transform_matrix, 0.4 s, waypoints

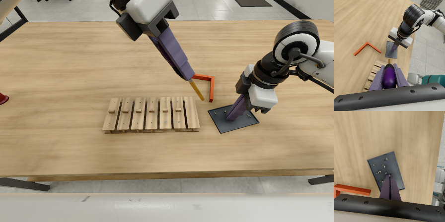R 396 -223 16, 1 7 -100, -98 18 0, 2. L 404 -39 204, -1 -55 -84, -85 -44 29, 31. Base. Camera 142 0 409, 58 0 -82, 0 -100 0
right matrix: -0.181 -0.983 0.009 0.396 -0.981 0.181 0.069 -0.223 -0.070 0.004 -0.998 0.016; gripper: 0.002
left matrix: 0.528 -0.850 -0.006 0.404 -0.713 -0.439 -0.548 -0.039 0.463 0.293 -0.837 0.204; gripper: 0.031
base: 0.000 0.000 0.000

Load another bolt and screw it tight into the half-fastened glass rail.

right matrix: -0.053 -0.997 0.058 0.397 -0.996 0.057 0.065 -0.225 -0.069 -0.054 -0.996 0.029; gripper: 0.000
left matrix: 0.528 -0.850 -0.006 0.404 -0.712 -0.438 -0.548 -0.038 0.463 0.293 -0.836 0.204; gripper: 0.000
